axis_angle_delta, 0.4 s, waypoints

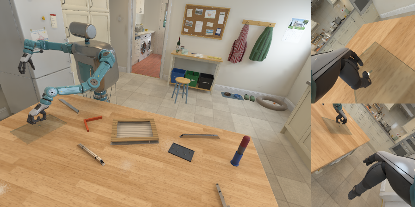R 498 -272 983, 0 -1 -100, 91 42 0, 96, tips 15 -12 123, 21 106 124, 4 106 125. L 731 235 803, 5 1 -100, -100 -4 -5, 12, tips 18 -28 106, 18 -66 108, 6 -43 74. Base. Camera 1119 1269 1501, -78 -40 -48, -50 86 10

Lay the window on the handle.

right thumb: 0.0 0.0 0.0
left position: -0.2 -0.2 -4.0; rotation: -1.00 0.07 0.00 0.5; thumb: 0.0 0.1 0.0; index: -0.1 -0.1 0.0; middle: 0.0 0.0 0.1
base: 0.0 0.0 0.0
